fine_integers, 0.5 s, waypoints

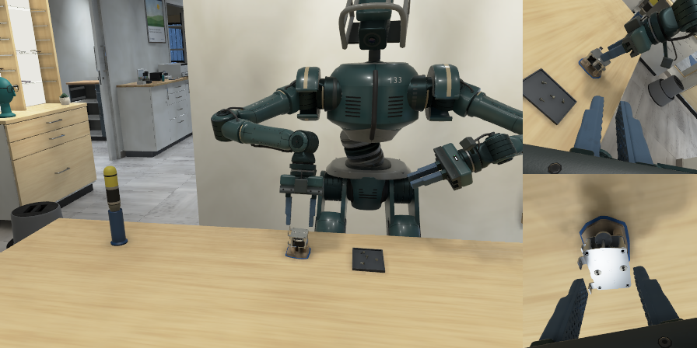R 475 -197 88, 26 -3 -96, -3 100 -4, 49. L 443 88 200, 8 -92 -38, -84 -27 47, 15. Base. Camera 1529 -83 530, -94 -19 -28, -19 98 -3
47526,-19741,8756,-451,28745,-482,4857,44282,8794,20047,18129,-9313,7252,1476,0,0,0

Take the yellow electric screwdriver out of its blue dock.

47321,-19674,10361,-468,28734,-512,6357,44296,8770,20011,18127,-9302,7260,1476,0,0,0
